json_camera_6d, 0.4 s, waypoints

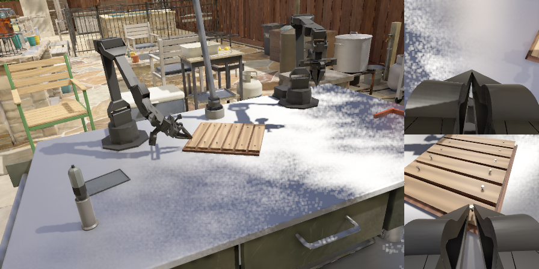R -53 11 1268, 77 51 38, 18 39 -90, 6. L 496 -222 1336, 7 94 33, -100 4 9, 0. Camera 574, -8 -91 -41
{"right": {"position": [-0.053, 0.011, 1.268], "rotation": [0.608, -0.765, -0.212, 0.183, 0.395, -0.900], "gripper": 0.006}, "left": {"position": [0.496, -0.222, 1.336], "rotation": [-0.069, 0.333, -0.940, -0.995, 0.041, 0.088], "gripper": 0.000}}

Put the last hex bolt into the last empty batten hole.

{"right": {"position": [-0.053, 0.016, 1.271], "rotation": [0.625, -0.744, -0.236, 0.175, 0.428, -0.887], "gripper": 0.002}, "left": {"position": [0.496, -0.222, 1.336], "rotation": [-0.070, 0.334, -0.940, -0.995, 0.041, 0.089], "gripper": 0.000}}
